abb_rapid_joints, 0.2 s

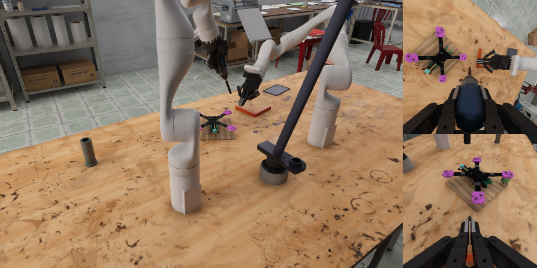R joints -49 70 -62 105 15 50 98, 428 -211 840, -23 73 -64, 96 29 -1, 2. L joints 33 10 -6 103 -22 46 -44, 377 -33 1063, 11 -45 -89, 28 -84 46, 34. Camera -542 664 1433, 72 -47 -52, -55 -84 0
T_ROB_R: MoveAbsJ [-49.4,70.5,-62.5,104.5,14.6,49.9,97.8], vmax, fine, tool0;
T_ROB_R: g_MoveTo 2.0;
T_ROB_L: MoveAbsJ [32.7,10.0,-6.2,103.3,-21.9,46.2,-43.9], vmax, fine, tool0;
T_ROB_L: g_MoveTo 33.8;

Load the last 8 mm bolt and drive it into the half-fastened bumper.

T_ROB_R: MoveAbsJ [-49.5,71.0,-62.8,104.6,14.8,49.9,98.5], vmax, fine, tool0;
T_ROB_R: g_MoveTo 0.0;
T_ROB_L: MoveAbsJ [32.6,9.9,-6.2,103.3,-22.0,46.3,-43.9], vmax, fine, tool0;
T_ROB_L: g_MoveTo 24.0;
